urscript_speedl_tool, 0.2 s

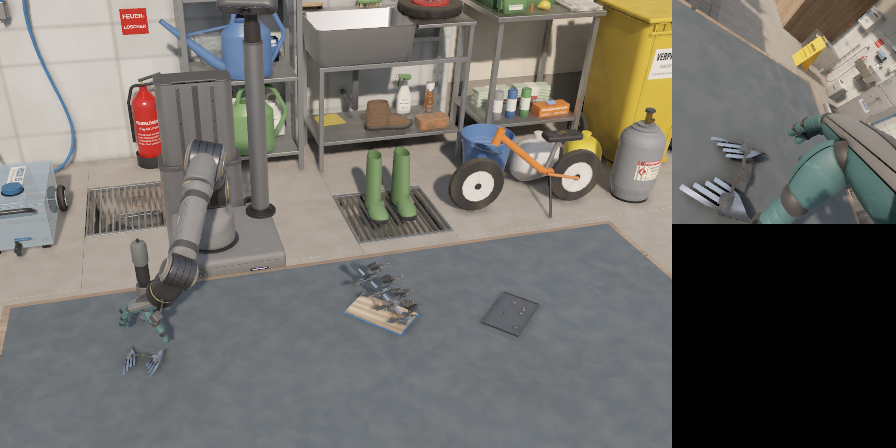R -409 1012 1201, 0 100 1, -91 0 41, 81, tips 13 -18 100, 18 96 100, 4 96 101. Base. Camera 1843, 1 52 86, 100 -1 0

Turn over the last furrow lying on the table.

speedl(in_tool([0.009, 0.009, 0.000, 0.00, 0.02, -0.62]), a=5)
rq_move(0)
set_thumb([0.000, 0.000, 0.000])
set_index([0.000, 0.000, 0.000])
set_middle([0.000, 0.000, 0.000])
set_base([0.000, 0.000, 0.00])
